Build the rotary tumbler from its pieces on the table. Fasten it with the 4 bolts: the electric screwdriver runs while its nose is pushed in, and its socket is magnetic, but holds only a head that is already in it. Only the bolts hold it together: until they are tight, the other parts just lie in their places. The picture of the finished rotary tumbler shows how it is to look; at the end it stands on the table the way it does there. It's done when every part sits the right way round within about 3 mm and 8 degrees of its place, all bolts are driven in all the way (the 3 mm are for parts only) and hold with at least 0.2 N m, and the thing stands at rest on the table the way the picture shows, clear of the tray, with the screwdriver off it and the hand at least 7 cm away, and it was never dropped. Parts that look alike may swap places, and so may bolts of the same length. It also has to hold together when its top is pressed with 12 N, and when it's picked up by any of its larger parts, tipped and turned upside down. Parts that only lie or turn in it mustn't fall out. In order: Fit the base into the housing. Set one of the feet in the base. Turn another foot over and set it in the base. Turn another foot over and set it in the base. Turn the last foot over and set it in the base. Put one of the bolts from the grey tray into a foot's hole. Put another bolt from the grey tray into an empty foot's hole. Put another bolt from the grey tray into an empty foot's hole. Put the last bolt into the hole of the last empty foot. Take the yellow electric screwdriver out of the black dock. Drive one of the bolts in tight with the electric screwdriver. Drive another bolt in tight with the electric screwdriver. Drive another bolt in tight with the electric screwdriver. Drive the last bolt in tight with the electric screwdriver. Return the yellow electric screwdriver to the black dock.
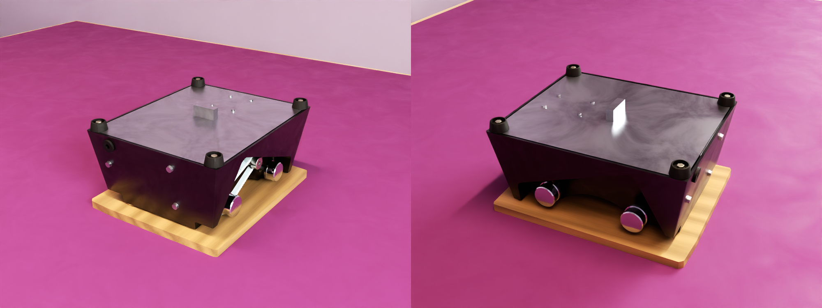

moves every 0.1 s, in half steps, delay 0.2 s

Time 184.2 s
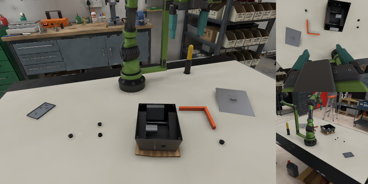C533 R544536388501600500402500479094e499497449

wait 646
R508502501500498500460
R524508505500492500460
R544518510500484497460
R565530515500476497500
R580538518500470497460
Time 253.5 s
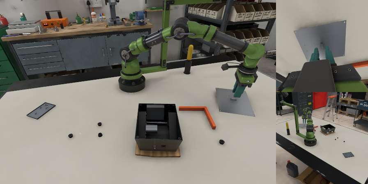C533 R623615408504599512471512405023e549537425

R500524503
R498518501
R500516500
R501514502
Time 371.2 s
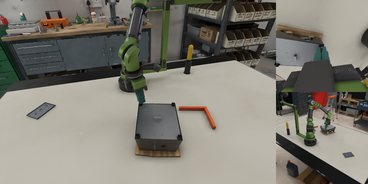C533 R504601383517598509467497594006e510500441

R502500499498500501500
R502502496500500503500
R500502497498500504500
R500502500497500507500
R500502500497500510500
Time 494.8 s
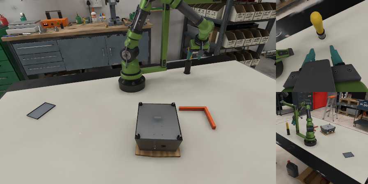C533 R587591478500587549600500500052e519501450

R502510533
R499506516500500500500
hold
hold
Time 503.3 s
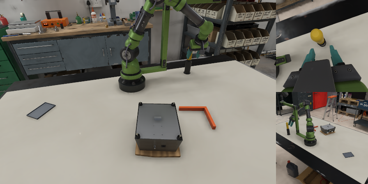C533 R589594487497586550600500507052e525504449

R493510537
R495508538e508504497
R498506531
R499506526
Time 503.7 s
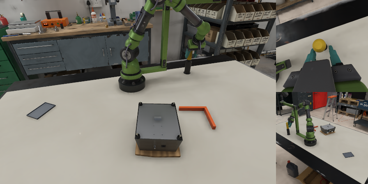C533 R588596495497587550600500507046e526505449

R498504524e508504497
R499502516
hold
hold
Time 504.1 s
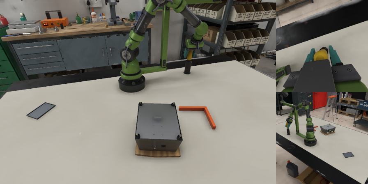C533 R587597500497586550600500507046e527506449

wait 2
R500500500500500500460
R500500500500500500460
R500500500500500500460
hold
R500498500500500500460
hold
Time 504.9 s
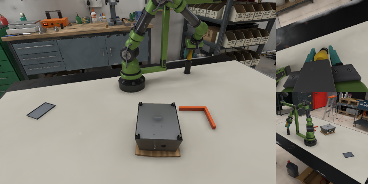C533 R587597500497586550600500507039e527506449

hold
hold
hold
hold
hold
hold
hold
hold
hold
R500500500
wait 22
R500496500
R500478500
R499458498
R499442496503500500500
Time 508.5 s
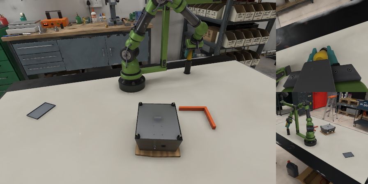C533 R587596500497586550600500507035e527506449

R501436494507500500500
R501432492510500500500
R499434486514500502500
R501436477516500501500
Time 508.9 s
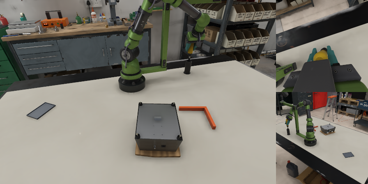C533 R587583499497585553600499507035e522503449

R504444468513504501500
R506460446504510499500
R506478424497516500500
R500486411494520502500
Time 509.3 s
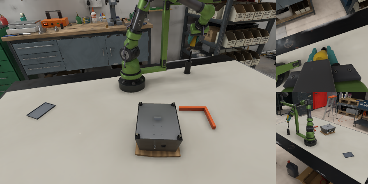C533 R588570493498579561600499504035e516501448

R488490412494522502500
R469494416496526501500
R452498416497528500500
R447498413498530501500
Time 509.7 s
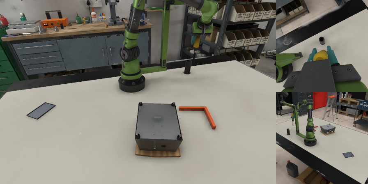C533 R586568474507581558599499488035e510499448

R450498410497532502500
R451498409497532502500
R451498409498532501500
R454498405498534501500
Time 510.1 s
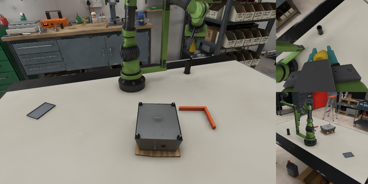C533 R575567455520583552594499465035e498496456

R454498405498534501500
R449498406498534501500
R447498407497534502500
R444498409498536504500
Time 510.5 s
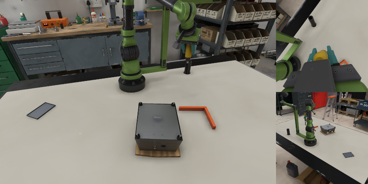C533 R564567434533583545582499442035e494495460

R441500412500536503500
R439500419498536501500
R437498427497536502500
R435498434498536504500
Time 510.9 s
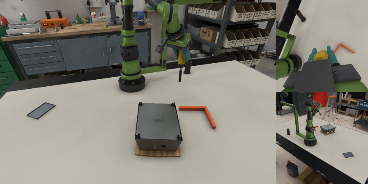C533 R552567414542584534563500422035e492495460

R431498436500536503500
R428498438498536501500
R425500441498536501500
R422502440500536503500
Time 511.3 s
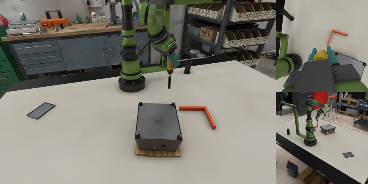C533 R537567399548585520539500408035e491495460

R419502443500536503500
R417500454500532503500
R420502464500528503500
R442510478500520503500
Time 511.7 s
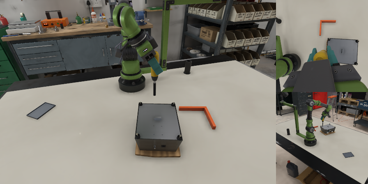C533 R519567387551586506513500401035e490495458

R467516489500510500500
R486512498500504500500
hold
R500498500
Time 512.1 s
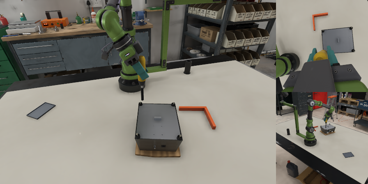C533 R508569383551586500500500400035e489495456

hold
hold
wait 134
R496502501
R490504503
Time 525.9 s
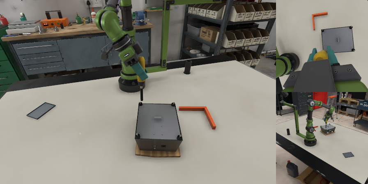C533 R508570383550586500500500400035e489495456

R488506504
R490506503
R496506501
R500504500
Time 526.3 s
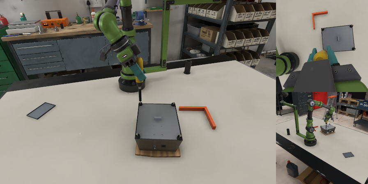C533 R506571383550586500500500400035e489495456

R502504499
hold
R500502500
R500502500
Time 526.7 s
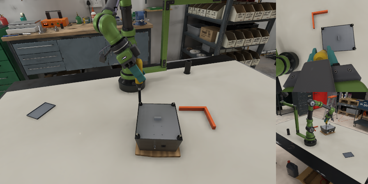C533 R506572383550586500500500400035e489495455

hold
hold
hold
hold
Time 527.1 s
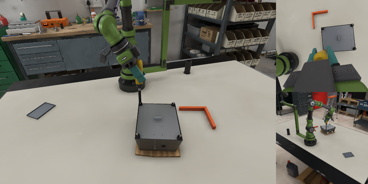C533 R506572383550586500500500400035e489495455

hold
hold
hold
hold
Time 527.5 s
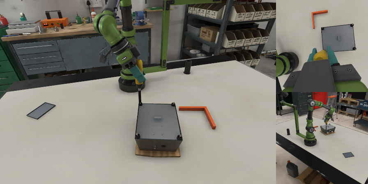C533 R506572383550586500500500400035e489495455

hold
hold
hold
hold
hold
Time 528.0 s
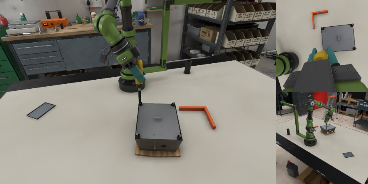C533 R506572383550586500500500400035e489495455

hold
hold
hold
hold
